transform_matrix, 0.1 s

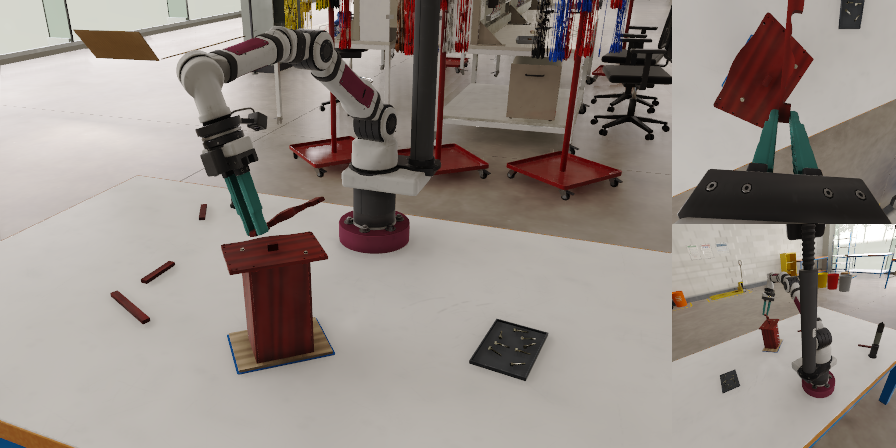R 521 -8 251, 5 34 -94, 30 89 34, 16. Camera 1274 463 649, -83 -37 -41, -40 92 -2
matrix: -0.953 0.299 0.048 0.521 0.297 0.893 0.337 -0.008 0.057 0.335 -0.940 0.251; gripper: 0.016

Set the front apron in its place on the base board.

matrix: -0.960 0.252 0.125 0.533 0.274 0.737 0.618 -0.022 0.064 0.627 -0.776 0.251; gripper: 0.000
